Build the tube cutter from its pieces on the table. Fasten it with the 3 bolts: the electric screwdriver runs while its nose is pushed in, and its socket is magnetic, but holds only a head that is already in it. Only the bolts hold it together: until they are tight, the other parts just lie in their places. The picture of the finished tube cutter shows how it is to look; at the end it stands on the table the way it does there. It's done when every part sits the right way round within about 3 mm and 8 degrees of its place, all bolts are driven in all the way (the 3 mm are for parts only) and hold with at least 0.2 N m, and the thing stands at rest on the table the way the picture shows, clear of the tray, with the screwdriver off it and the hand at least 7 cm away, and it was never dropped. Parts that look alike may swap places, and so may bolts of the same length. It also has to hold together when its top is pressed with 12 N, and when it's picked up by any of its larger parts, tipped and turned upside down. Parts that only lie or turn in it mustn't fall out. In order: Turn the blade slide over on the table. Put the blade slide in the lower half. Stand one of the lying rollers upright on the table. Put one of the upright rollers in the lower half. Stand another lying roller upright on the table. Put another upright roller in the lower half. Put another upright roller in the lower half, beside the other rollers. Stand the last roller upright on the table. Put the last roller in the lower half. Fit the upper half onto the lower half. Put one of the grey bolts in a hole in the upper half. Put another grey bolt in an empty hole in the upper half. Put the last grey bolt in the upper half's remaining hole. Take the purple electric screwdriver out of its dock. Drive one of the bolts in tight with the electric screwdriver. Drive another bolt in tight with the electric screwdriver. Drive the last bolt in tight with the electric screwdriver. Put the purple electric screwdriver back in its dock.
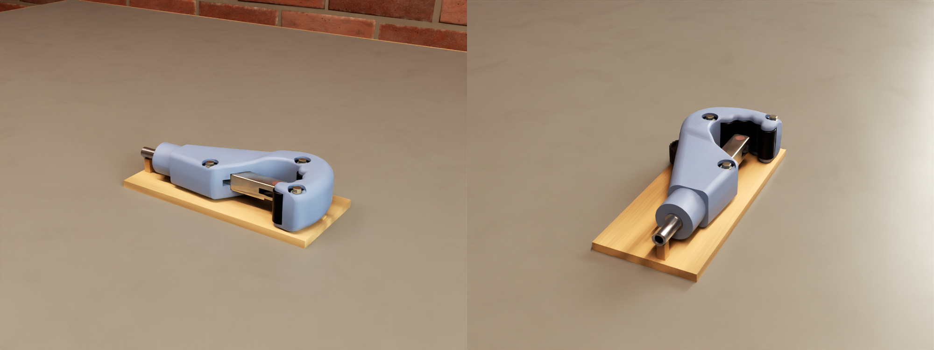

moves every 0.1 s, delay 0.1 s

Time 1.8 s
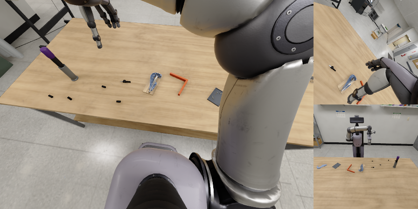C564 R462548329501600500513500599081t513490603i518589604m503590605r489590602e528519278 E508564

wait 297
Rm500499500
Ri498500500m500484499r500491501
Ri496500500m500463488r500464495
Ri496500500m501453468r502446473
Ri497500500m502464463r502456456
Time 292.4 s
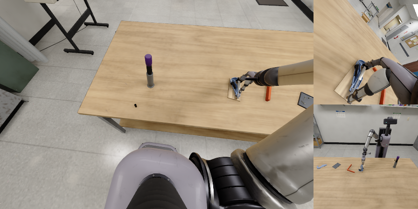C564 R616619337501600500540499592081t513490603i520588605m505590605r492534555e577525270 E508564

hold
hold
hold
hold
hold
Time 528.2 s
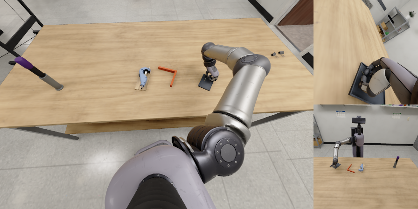C565 R586642364496600503572505431000t515533588i516545589m506537559r492534553e574565311 E476564

R499499499m500500497r500500498
Rt500503500i500497500r500500498
R499500499m500500497r500500498
Rt500504499i501496499r500500498
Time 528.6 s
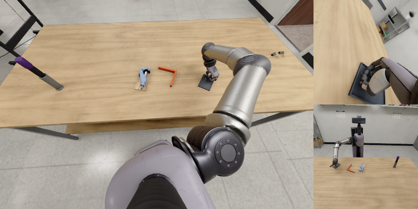C565 R585642364496600503572505431000t515533589i516545590m506537556r492534551e574565311 E476564

R499501500t500505498i501496498m500500498r500500498
Ri501495498m500500498r500500498
Rr500501498
Rm500501498
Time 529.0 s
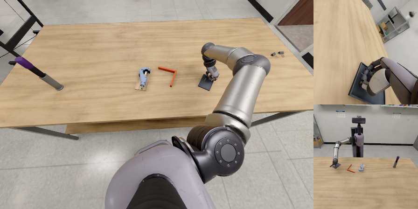C564 R585642365496600503572505431000t515534589i516545591m506537553r492535548e574565312 E476564

R499500500
Rr500501499
hold
hold
Rr500501499
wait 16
Rt501505498
hold
Ri501495497
hold
hold
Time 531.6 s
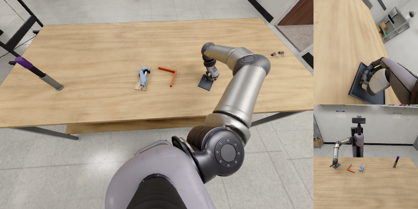C564 R585642365496600503572505431000t515534589i517545591m506538553r492536546e574565311 E476564

hold
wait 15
R500500499t500504498i500496497
R500499499t500503499i500497498
R500497499t500502500m500500501r500500501
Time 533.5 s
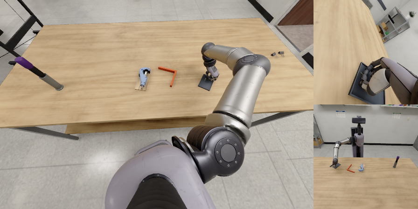C565 R585642364496600503572505431000t515534589i516545591m506538553r492536546e574565311 E476564

R500495499t500501500i500498499r500499502
R499493500m500500502
R499492500i500499499m500499502r500499502
R499491500m500499503r500499502
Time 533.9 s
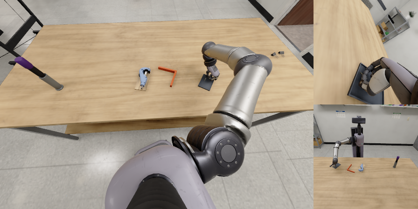C565 R585640365496600503572505431000t515534590i516545591m506537555r492535549e574564311 E476564

R500491499
R500493499r500500502
R500495499t500501500i500499500m500500501
hold
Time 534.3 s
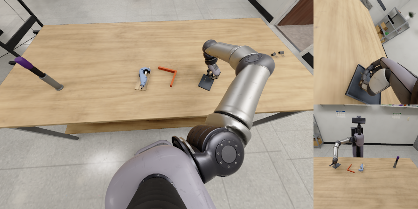C565 R585638365496600503572505431000t515534590i516545591m506537557r492535551e575563310 E476564

Rm500500501
hold
hold
Rm500500501r500499501
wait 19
Rt500501499
R499498499
